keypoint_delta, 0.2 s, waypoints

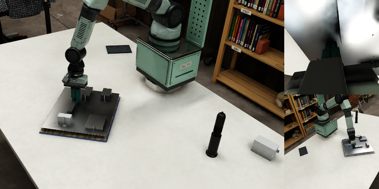R -240 887 1212, -2 99 -14, 99 0 -12, 6. Camera 1687, 4 57 82, 100 -7 0

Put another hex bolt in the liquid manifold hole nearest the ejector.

R500501500505499499496499501
